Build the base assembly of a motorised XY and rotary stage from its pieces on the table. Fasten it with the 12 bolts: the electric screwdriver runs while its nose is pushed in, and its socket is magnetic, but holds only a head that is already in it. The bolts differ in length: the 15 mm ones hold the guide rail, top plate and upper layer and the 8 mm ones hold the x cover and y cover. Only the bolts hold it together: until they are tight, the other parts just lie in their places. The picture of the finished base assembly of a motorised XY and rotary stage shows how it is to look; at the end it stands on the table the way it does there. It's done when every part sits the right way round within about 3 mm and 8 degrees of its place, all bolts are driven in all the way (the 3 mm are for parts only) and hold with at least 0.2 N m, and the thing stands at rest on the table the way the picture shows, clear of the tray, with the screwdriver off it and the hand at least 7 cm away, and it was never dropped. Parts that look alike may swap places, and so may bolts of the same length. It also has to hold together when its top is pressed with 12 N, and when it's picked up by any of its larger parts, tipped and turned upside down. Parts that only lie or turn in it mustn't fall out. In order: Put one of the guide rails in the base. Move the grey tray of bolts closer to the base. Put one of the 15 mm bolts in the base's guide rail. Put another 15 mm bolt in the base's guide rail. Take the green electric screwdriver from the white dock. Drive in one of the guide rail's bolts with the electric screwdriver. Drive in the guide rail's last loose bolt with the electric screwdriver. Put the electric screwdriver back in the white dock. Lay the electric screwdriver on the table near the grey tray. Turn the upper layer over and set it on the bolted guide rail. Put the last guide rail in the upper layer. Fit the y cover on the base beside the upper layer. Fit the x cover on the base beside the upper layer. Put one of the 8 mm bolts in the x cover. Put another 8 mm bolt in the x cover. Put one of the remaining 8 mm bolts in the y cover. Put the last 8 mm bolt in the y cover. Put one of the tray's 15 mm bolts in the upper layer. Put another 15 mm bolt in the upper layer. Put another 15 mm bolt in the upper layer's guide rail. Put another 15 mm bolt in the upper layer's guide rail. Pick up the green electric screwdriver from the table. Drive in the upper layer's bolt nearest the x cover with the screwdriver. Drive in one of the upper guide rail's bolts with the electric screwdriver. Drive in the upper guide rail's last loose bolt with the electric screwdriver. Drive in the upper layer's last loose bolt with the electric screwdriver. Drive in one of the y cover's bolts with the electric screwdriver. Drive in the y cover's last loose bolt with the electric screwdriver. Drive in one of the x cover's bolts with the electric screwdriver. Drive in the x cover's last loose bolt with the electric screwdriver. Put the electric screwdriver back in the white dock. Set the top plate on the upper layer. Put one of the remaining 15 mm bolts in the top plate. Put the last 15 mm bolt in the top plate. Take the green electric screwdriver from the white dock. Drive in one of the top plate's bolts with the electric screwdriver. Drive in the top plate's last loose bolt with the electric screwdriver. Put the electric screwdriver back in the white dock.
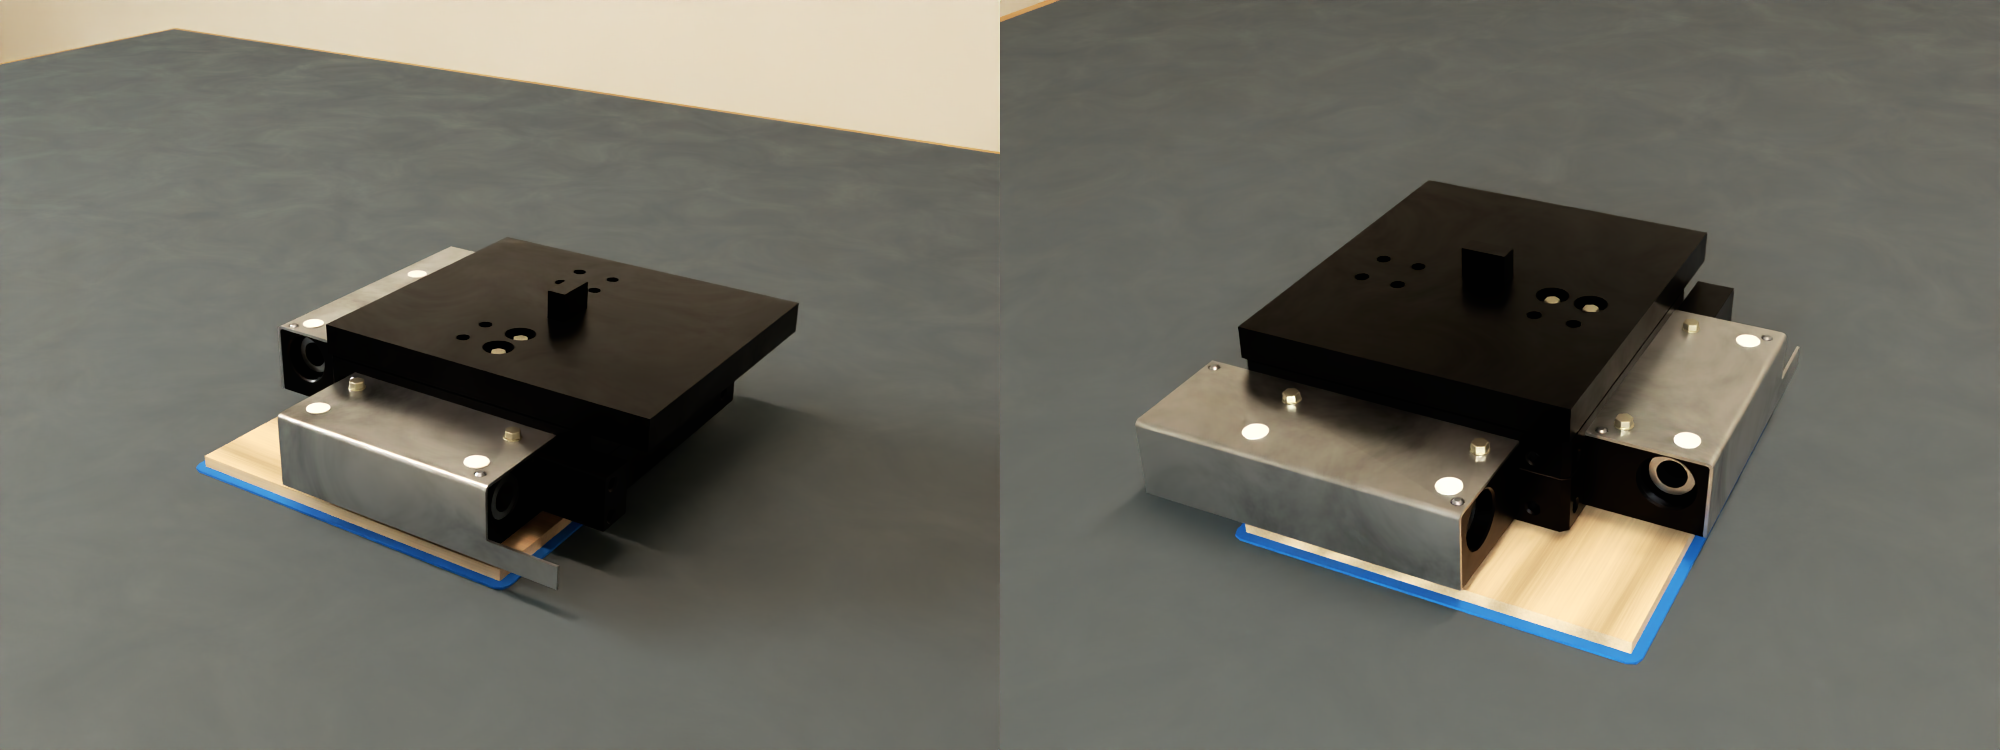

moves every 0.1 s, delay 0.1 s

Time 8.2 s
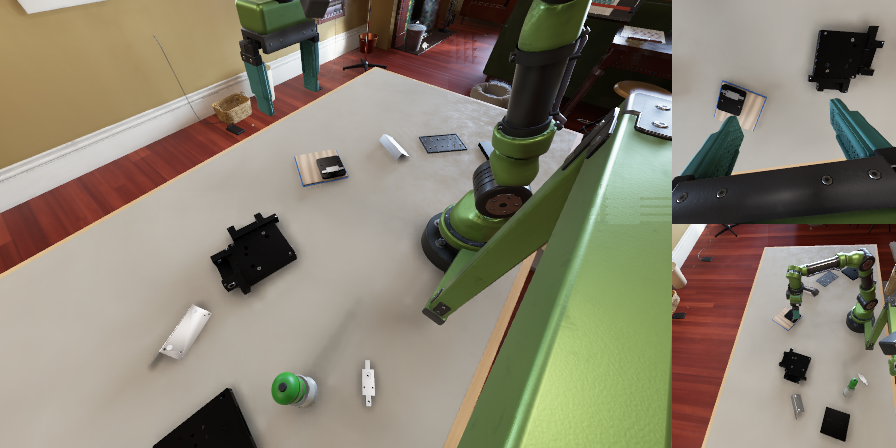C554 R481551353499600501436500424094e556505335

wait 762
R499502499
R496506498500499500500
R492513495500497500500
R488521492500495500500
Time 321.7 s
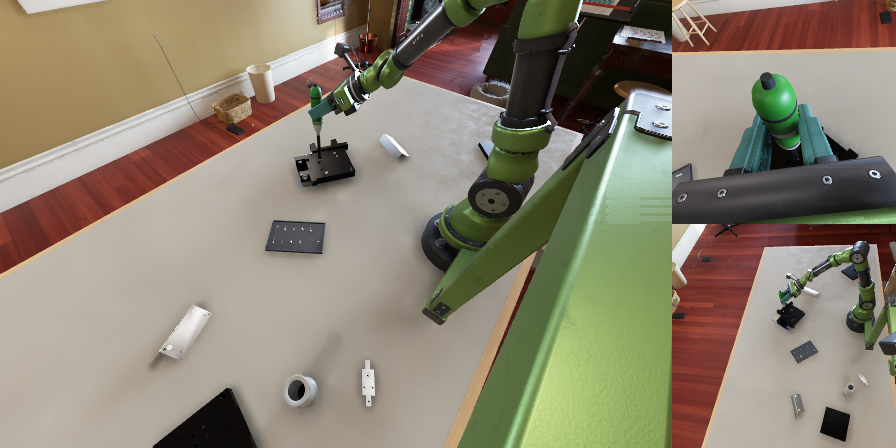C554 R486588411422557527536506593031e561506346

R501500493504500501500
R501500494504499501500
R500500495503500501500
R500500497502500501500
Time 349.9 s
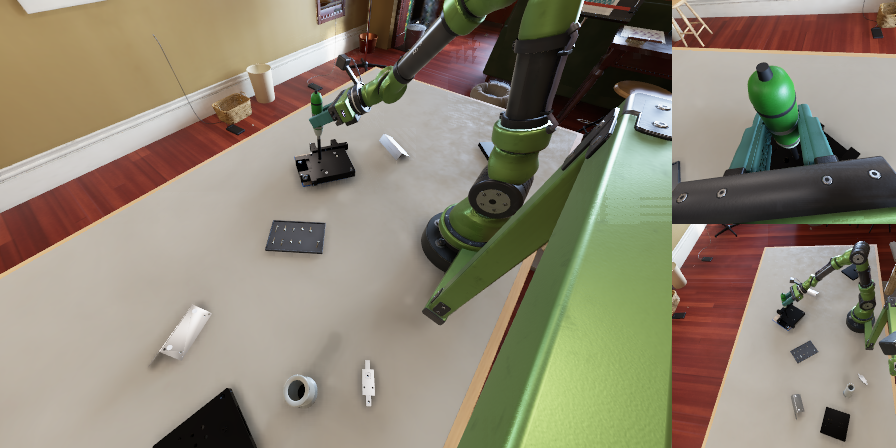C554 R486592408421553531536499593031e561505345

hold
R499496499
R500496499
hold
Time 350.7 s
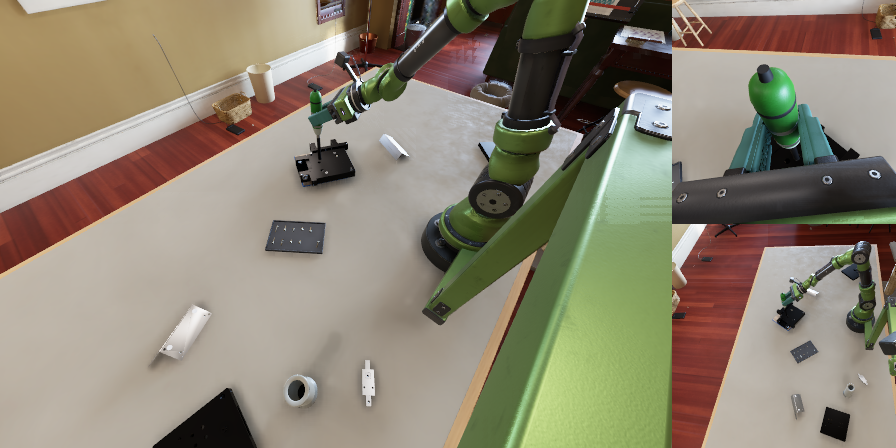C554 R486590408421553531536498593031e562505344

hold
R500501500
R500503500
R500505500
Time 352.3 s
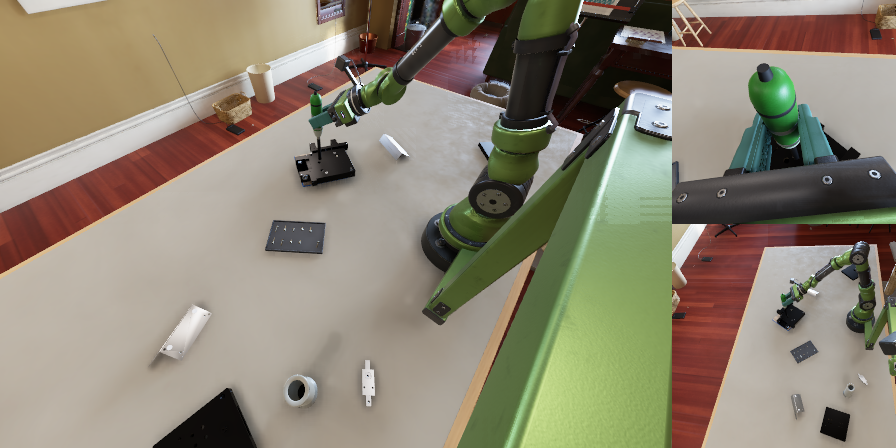C554 R486592408421553532536498593031e561506345

R500504499
hold
R500504499
hold
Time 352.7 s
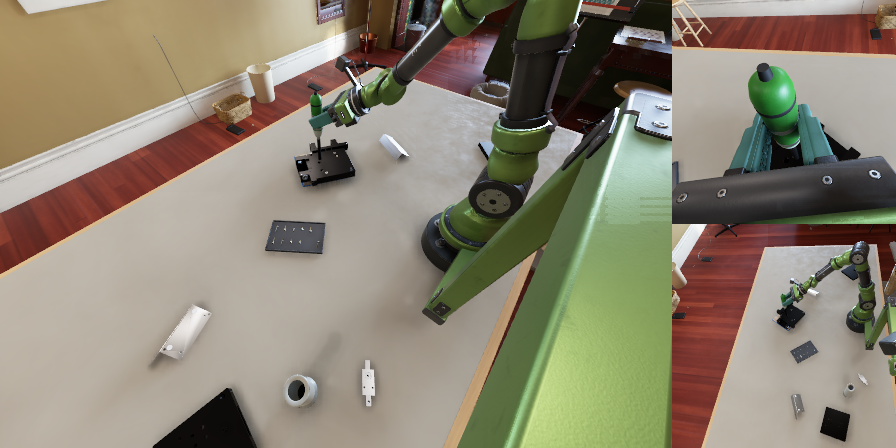C554 R486592408421553532536498593031e561506345

R500505499
hold
hold
hold
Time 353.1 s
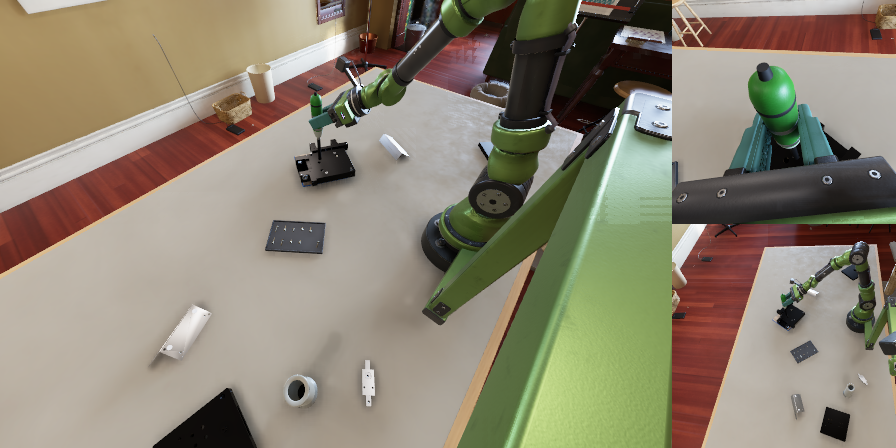C554 R486593408421553532536498593031e560506345

hold
hold
R500505499
hold
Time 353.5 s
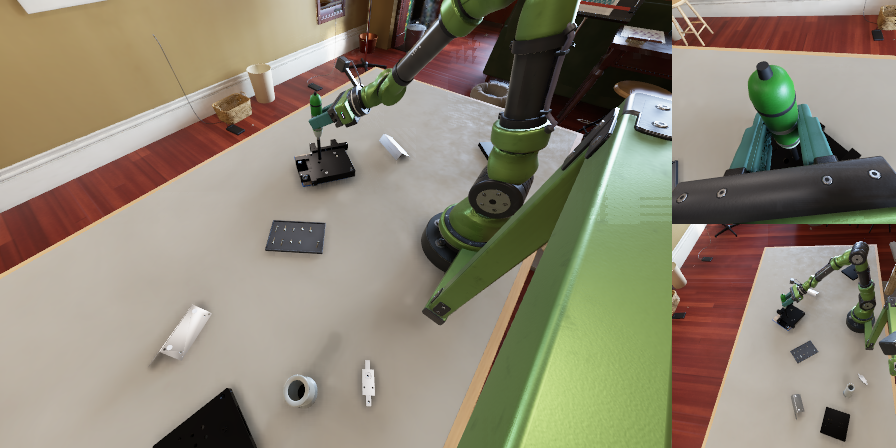C554 R486593408421552531535498594031e560506345

R500505499
hold
hold
hold
hold
hold
hold
hold
hold
hold
hold
hold
hold
hold
hold
hold
hold
R500505499
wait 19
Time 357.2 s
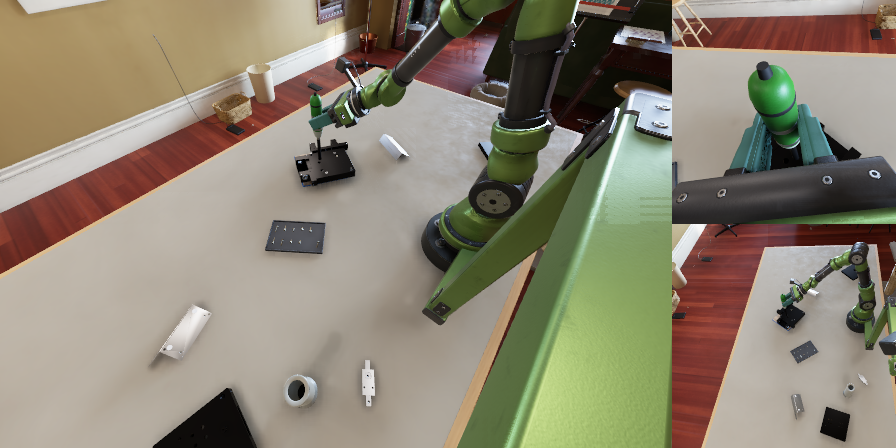C554 R486593408421553532536498593031e560506345

hold
hold
hold
hold
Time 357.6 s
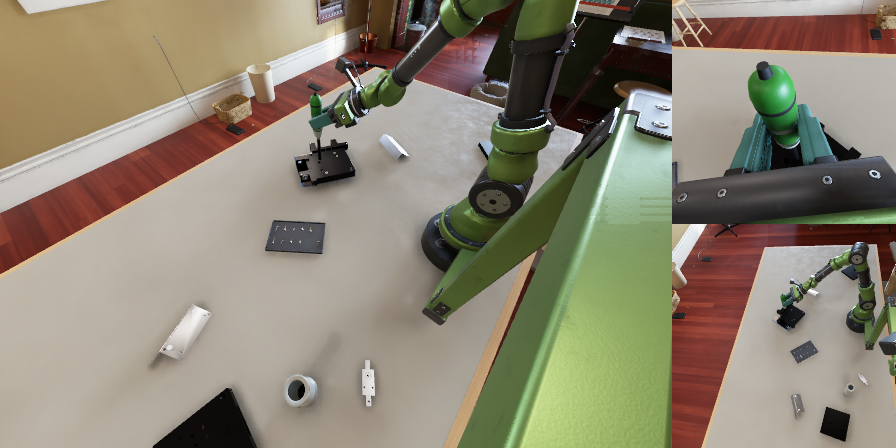C554 R486593408421553532536498593031e560506345

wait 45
R500503499
R500502499
R501500499
R501498499
R501496499
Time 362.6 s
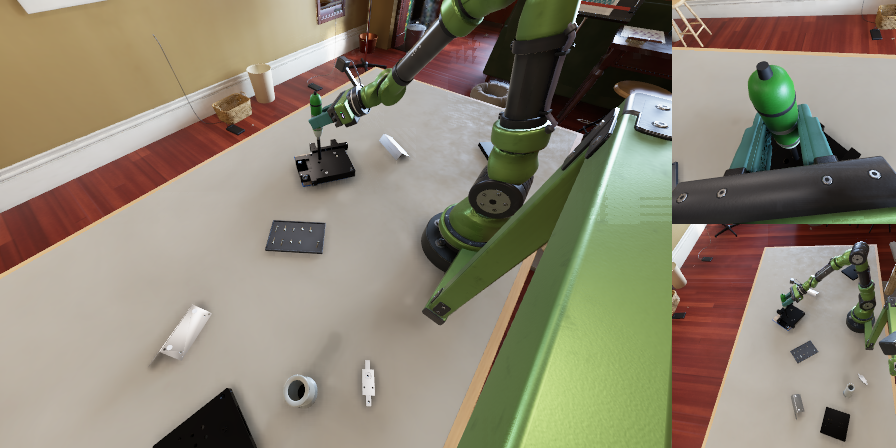C554 R486592408421552531536498593031e561506345

R501492499
R502489500
R503490501
R508490504
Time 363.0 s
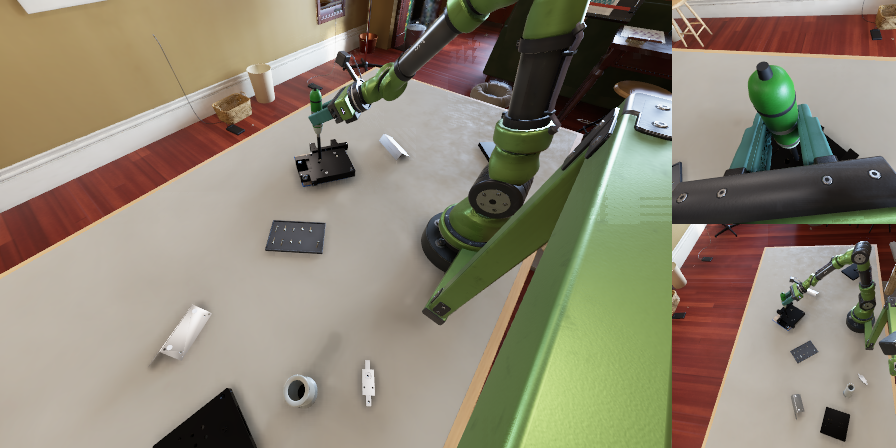C554 R486590408421553531536499593031e562505344

R515491507500500501500
R521492509
R524493510
R521495509
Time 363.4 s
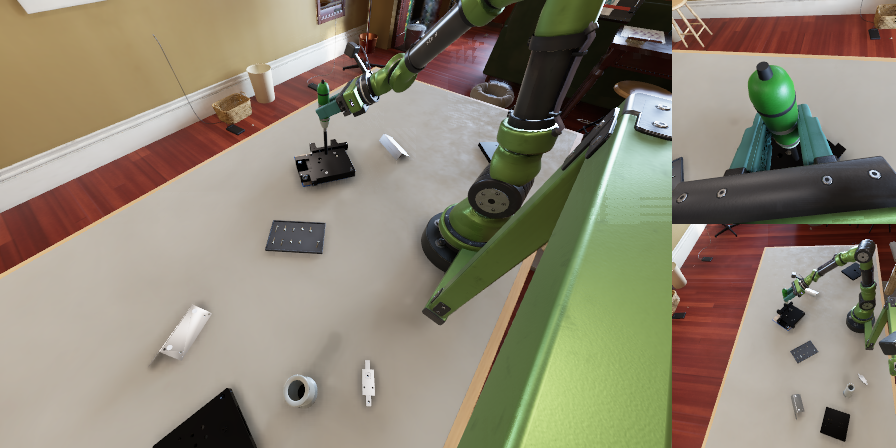C554 R494585411421553531536499593031e567504342

R514497507
R507498504
hold
hold
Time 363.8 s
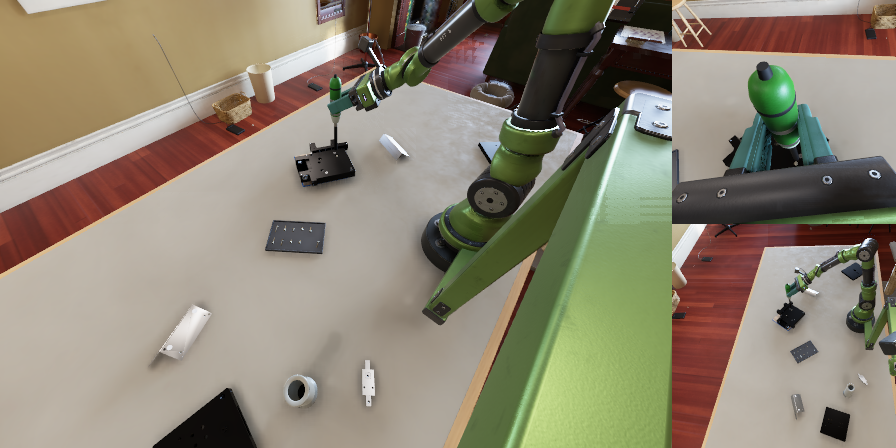C554 R499585414421553531536499593031e568504342

hold
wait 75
R501501500
R502503499
R503505498499500501500
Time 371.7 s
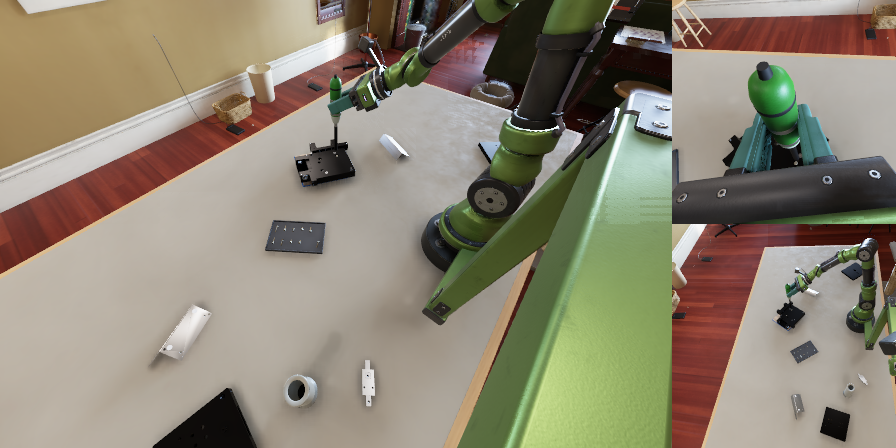C554 R499585413421553531536499593031e568504342

R503507497
R502508497
R501506498
R501503499
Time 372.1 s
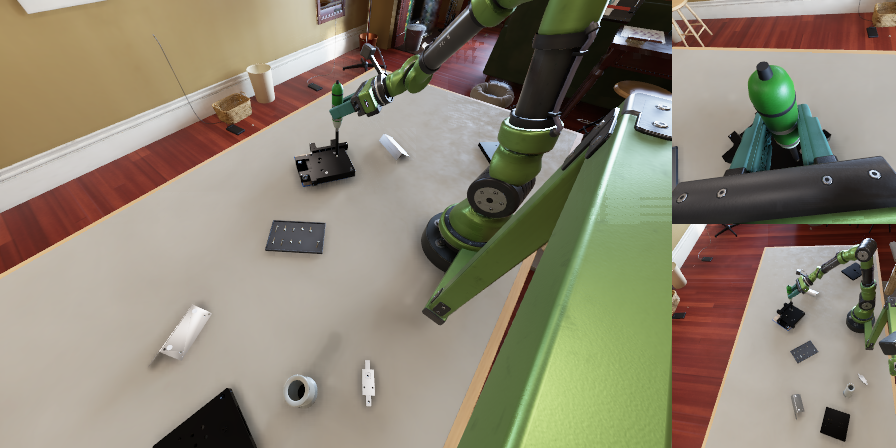C554 R500588412421553531536500593031e567504343

R501502500
hold
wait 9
R499499500
hold
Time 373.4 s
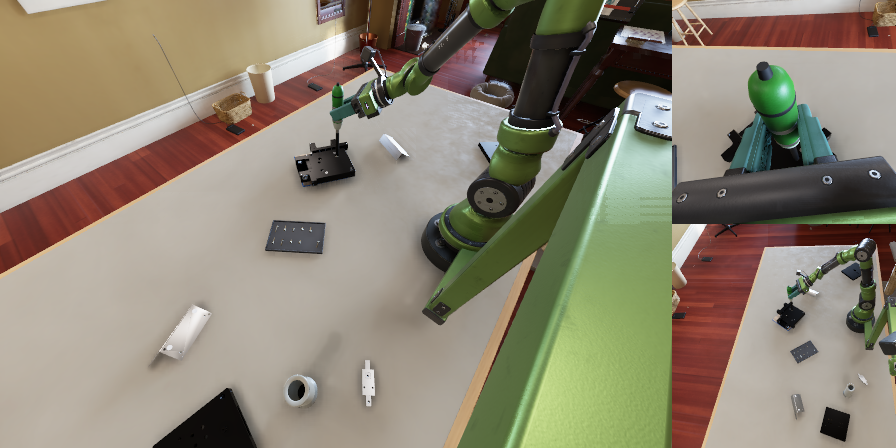C554 R500589412421553530536500593031e567504344

R499500501
hold
hold
hold
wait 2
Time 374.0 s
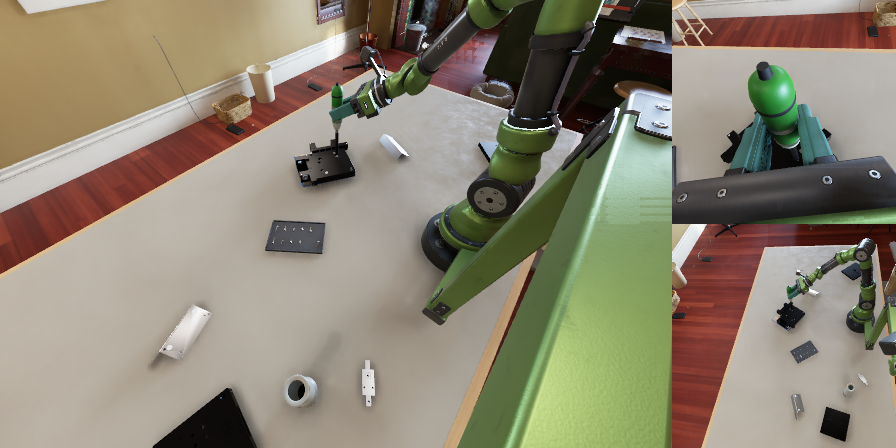C554 R500589413421553530536500593031e567504344

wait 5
R500501500
hold
R500501500
R500501500
R500501500
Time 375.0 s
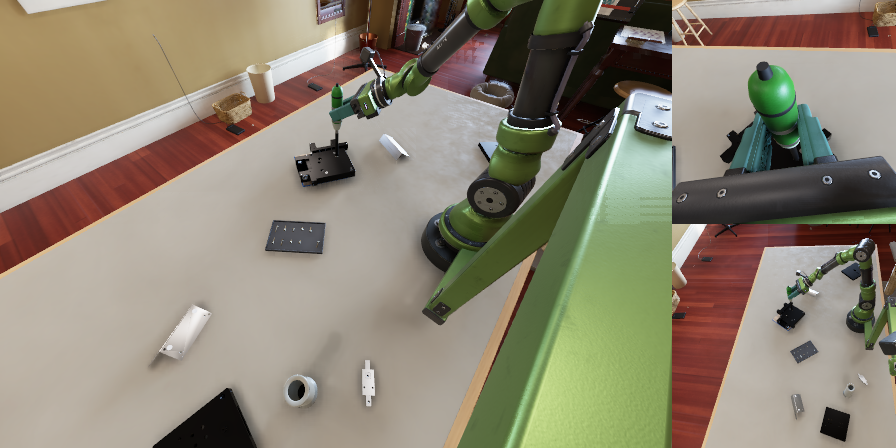C554 R500590413421553530536500593031e566504344

hold
hold
hold
hold
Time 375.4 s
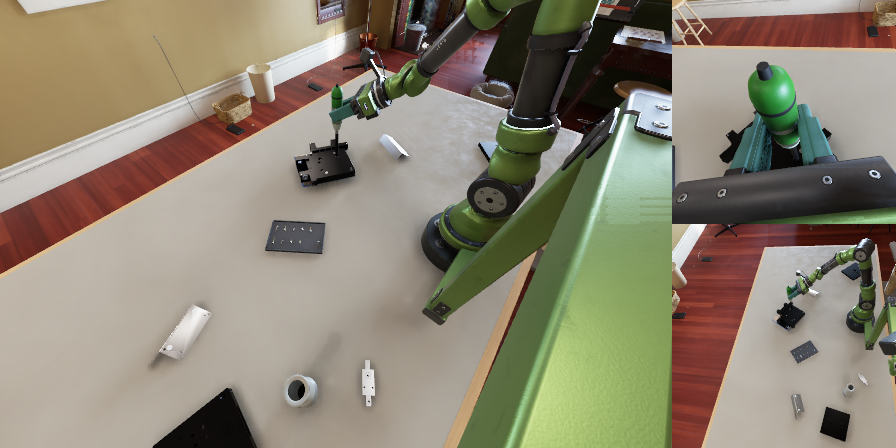C554 R500590413421553531536500593031e566504345

hold
R500501499
R500503499
R500504500
R500505500500500500500
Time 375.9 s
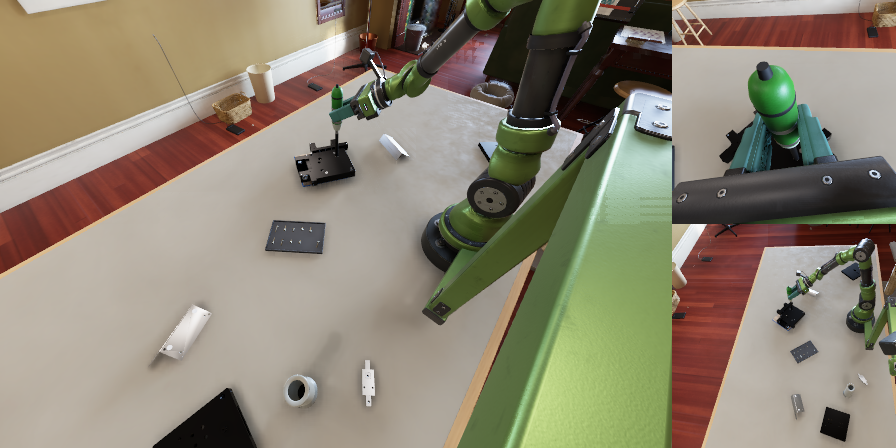C554 R500590413421552531536500593031e566504345

hold
R500504499
R500504499
hold
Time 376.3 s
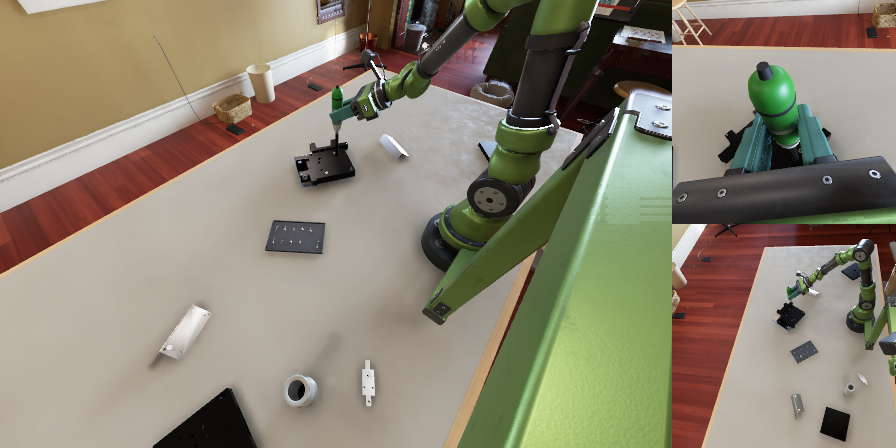C554 R500591413421552531536499593031e566505345

hold
R500504500
hold
R500504499
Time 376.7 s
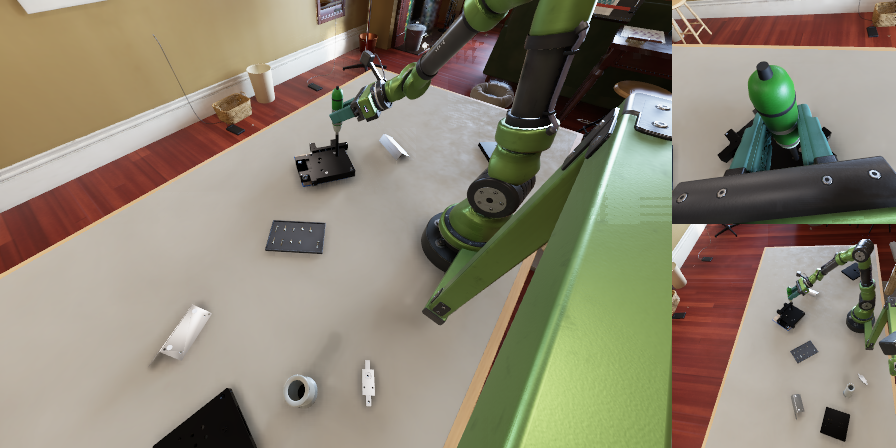C554 R500591413421552531536500593031e565505345

R500504499501500500500
R499504499
R499505499
hold
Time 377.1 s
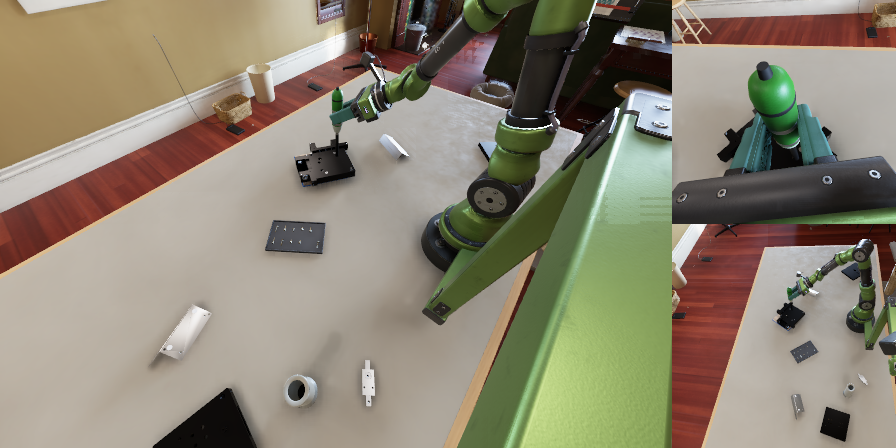C554 R500592412421552531536499593031e565505345

hold
R500504500
hold
hold
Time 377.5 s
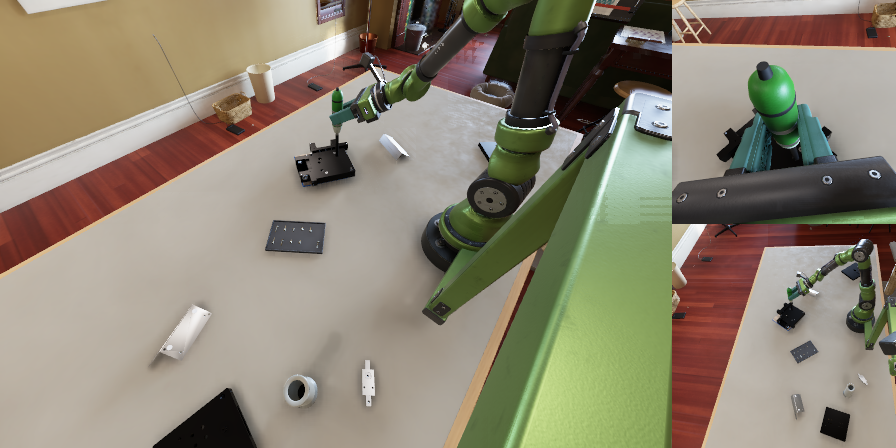C554 R500592412421552531536499593031e565505345

R499504500
R499505500
hold
hold
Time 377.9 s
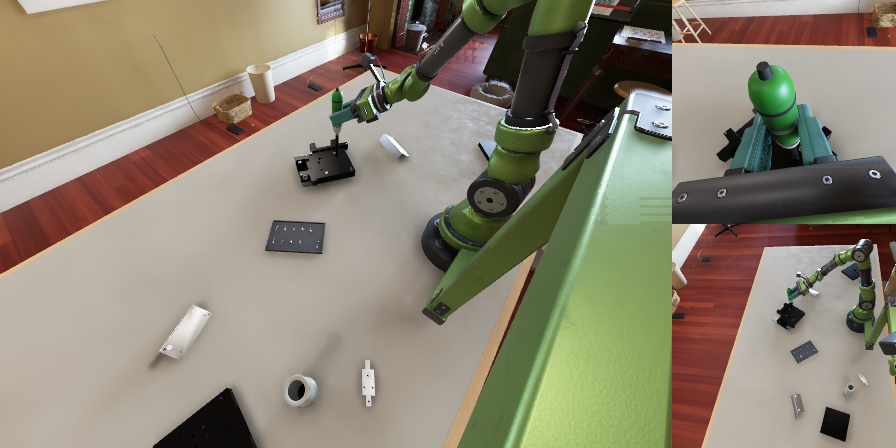C554 R500592412421552531536499593031e565505346

hold
hold
hold
hold
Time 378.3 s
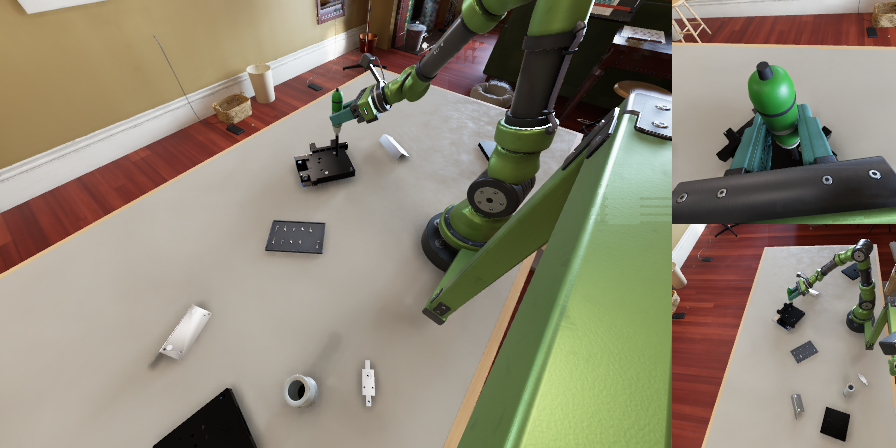C554 R500592412421552531536499593031e565505346

R500504500
hold
R500505500
hold
